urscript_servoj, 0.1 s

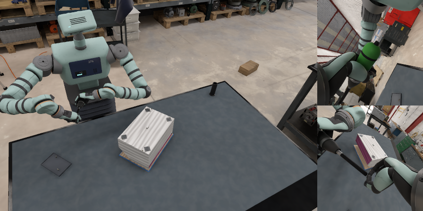R joints 68 59 -38 100 134 -99 19, 469 -151 295, -23 -1 -97, 36 93 -9, 0, tips 15 35 90, 16 45 91, 5 38 53. L joints 49 26 -43 122 98 -58 -19, 317 -107 265, 4 -63 -78, 31 75 -59, 0, tips 12 -34 103, 17 -39 103, 4 -37 101. Torso joints 248. Base. Camera 1314 -112 1151, -64 34 -69, 42 90 5
servoj([1.1847, 1.0259, -0.6580, 1.7538, 2.3322, -1.7297, 0.3403]) # right
rq_move(255) # right
set_thumb([0.015, 0.035, 0.090]) # right
set_index([0.016, 0.045, 0.091]) # right
set_middle([0.005, 0.038, 0.053]) # right
servoj([0.8606, 0.4597, -0.7471, 2.1252, 1.7155, -1.0204, -0.3356]) # left
rq_move(255) # left
set_thumb([0.012, -0.034, 0.103]) # left
set_index([0.017, -0.039, 0.103]) # left
set_middle([0.004, -0.037, 0.101]) # left
set_torso([0.248])
set_base([0.000, 0.000, 0.0000])

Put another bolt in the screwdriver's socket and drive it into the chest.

servoj([1.1580, 1.0270, -0.6313, 1.7654, 2.3204, -1.7010, 0.3172]) # right
set_thumb([0.016, 0.039, 0.087]) # right
set_index([0.017, 0.041, 0.088]) # right
set_middle([0.005, 0.037, 0.053]) # right
servoj([0.8641, 0.4609, -0.7471, 2.1265, 1.7153, -1.0220, -0.3311]) # left
set_thumb([0.018, -0.053, 0.095]) # left
set_index([0.015, -0.020, 0.092]) # left
set_middle([0.004, -0.036, 0.101]) # left
